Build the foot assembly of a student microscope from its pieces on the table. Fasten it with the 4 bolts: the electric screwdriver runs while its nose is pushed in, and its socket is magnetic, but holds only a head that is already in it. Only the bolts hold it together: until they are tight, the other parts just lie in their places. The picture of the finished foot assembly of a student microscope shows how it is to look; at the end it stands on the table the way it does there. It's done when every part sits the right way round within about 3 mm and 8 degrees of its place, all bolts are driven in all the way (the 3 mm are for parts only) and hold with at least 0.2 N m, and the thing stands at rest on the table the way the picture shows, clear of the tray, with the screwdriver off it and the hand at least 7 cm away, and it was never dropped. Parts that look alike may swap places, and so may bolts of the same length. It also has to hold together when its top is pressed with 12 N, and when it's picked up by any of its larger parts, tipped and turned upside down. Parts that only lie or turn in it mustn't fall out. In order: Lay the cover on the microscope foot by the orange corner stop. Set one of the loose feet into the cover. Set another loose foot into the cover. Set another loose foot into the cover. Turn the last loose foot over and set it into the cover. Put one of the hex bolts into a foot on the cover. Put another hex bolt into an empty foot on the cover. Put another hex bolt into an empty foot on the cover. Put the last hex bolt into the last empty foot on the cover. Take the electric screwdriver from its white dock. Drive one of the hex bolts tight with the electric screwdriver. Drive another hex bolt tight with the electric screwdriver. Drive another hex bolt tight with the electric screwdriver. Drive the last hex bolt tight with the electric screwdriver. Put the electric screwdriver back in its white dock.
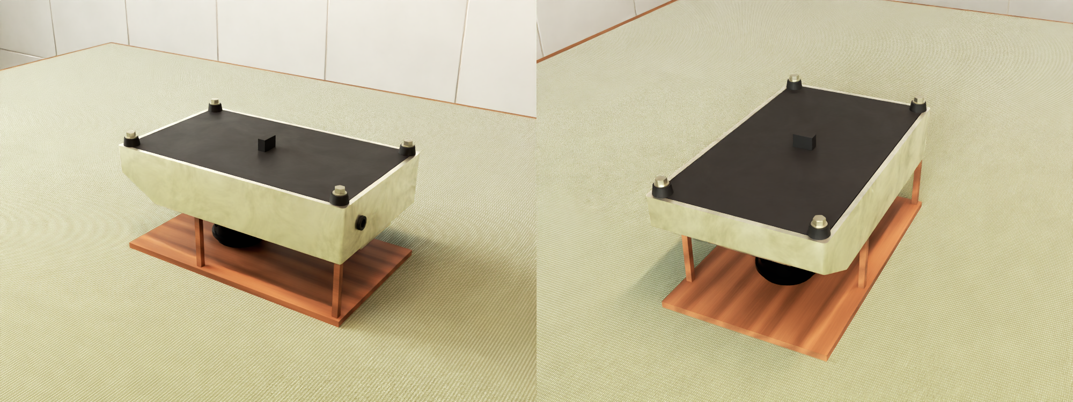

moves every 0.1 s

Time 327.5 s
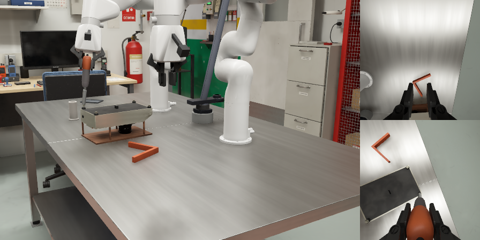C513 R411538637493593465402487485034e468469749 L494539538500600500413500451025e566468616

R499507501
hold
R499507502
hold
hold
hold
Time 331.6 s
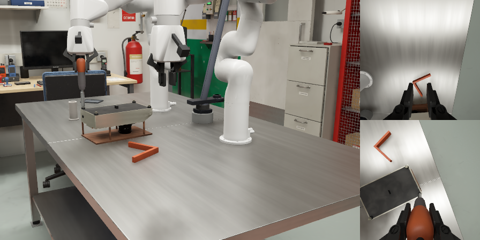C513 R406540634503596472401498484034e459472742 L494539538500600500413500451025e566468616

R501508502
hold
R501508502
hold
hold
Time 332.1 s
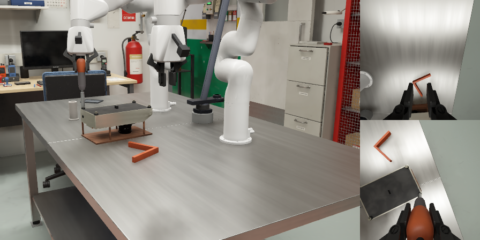C513 R406541634503596472401498484034e459472742 L494539538500600500413500451025e566468616

R501508502
hold
R501509502
hold
hold
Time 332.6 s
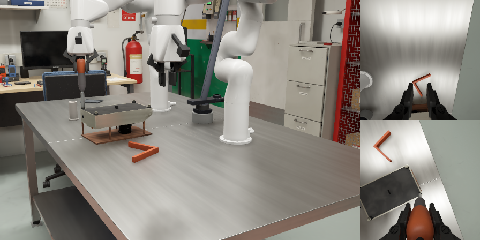C513 R406541634503596472401498484034e459472742 L494539538500600500413500451025e566468616

hold
hold
R500509502
hold
hold
hold
R501509502
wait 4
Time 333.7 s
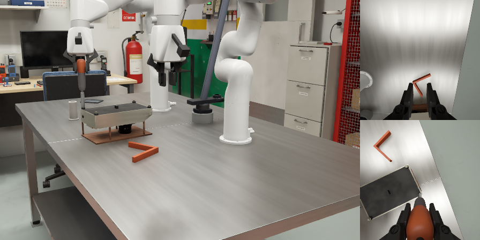C513 R406541634503596472401498484034e459472742 L494539538500600500413500451025e566468616

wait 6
R500507501
R500503501
R500496503
R499489506501501500500
R493487518501505499500
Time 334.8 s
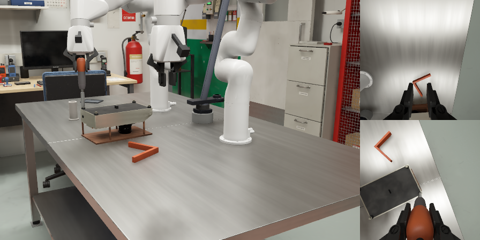C513 R406539635503596471401499485034e459472743 L493539538500600500413500451025e566468616

R486484531502509499500
R480489543501512500500
R481495547501512500500
R479496548500513500500
R479498548500513500500
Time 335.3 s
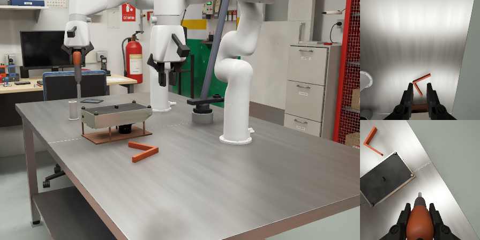C513 R396536658498596473400500506034e468468752 L494539538500600500413500451025e566468616

R479500550500514500500
R480500548500513500500
R479502548501514500500
R478503548500513500500
R478504548500513500500
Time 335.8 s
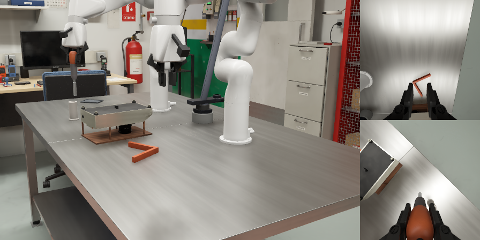C513 R385537683491596474405500530034e477467759 L494539538500600500413500451025e566468616

R479507548500513500500
R481509546501513500500
R482511543501513500500
R486514533500510500500
R490515522500507500500
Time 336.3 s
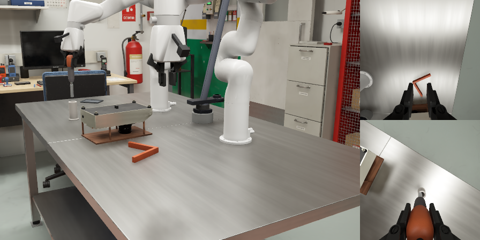C513 R376543704487596476413500549034e480467761 L494539538500600500413500451025e566468616

R494512511
R497509505
R501505500
R501501499
hold
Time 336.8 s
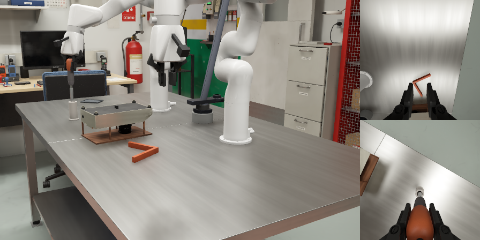C513 R375547706486596477414500551034e480467761 L493539538500600500413500451025e566468616

hold
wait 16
R500500500
R501503500501500500500
R501509501501500499500
R501516500501500499500
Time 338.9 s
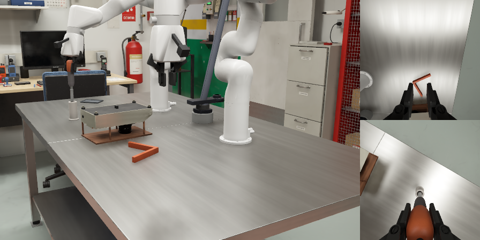C513 R375549706486597478414500551034e479467761 L494539538500600500413500451025e566468616

R500521501
R501525500
R500525500
R500524500
R500522500
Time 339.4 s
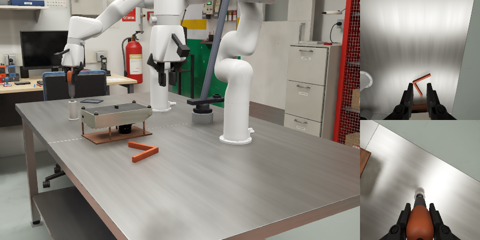C513 R375562706487597478414500551034e475467759 L494539538500600500413500451025e566468616

R501519500
R501515500
R500511500
R500507500
R500504500
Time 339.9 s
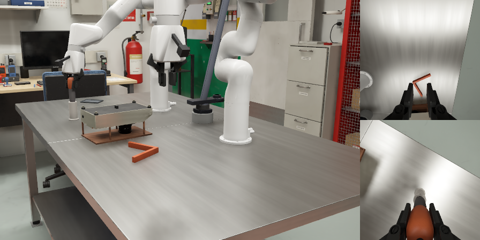C513 R375568706487597478414500551034e471468758 L494539538500600500413500451025e566468616

R500502500500500500518
hold
hold
hold
hold
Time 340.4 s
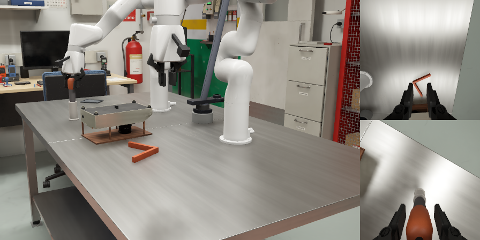C513 R375569706487597478414500551052e471468758 L494539538500600500413500451025e566468616

hold
R500501500
hold
hold
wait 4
R501497500
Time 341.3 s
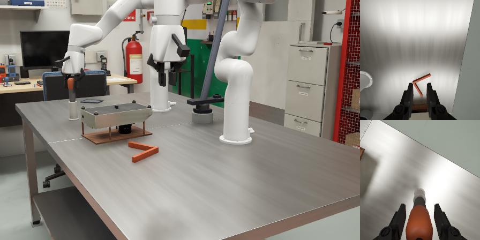C513 R375569706487597478414500551052e471468758 L494539538500600500413500451025e566468616

R501492500
R500484500
R500478500
R499471500
R500466500e511500508
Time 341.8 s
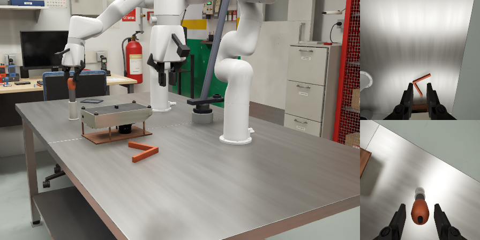C513 R375558706486597478414499551052e475467760 L494539538500600500413500451025e566468616

R500466500
R500468500
R500475500
R500482500
R500489500
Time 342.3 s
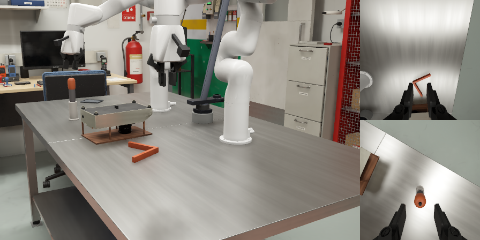C513 R376545706487597478414500551052e479467762 L494539538500600500413500451025e566468616

R500493500
hold
R500499500
hold
hold
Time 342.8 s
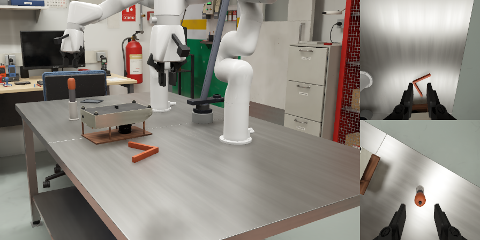C513 R375544706487597478414500551052e479467762 L494539538500600500413500451025e566468616

hold
hold
hold
hold
hold
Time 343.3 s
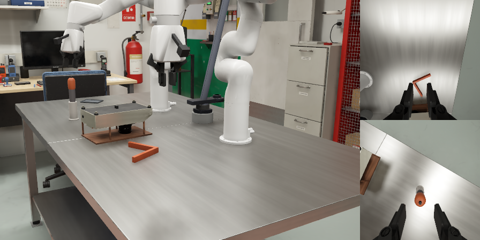C513 R375544706487597478414500551052e479467762 L494539538500600500413500451025e566468616

done
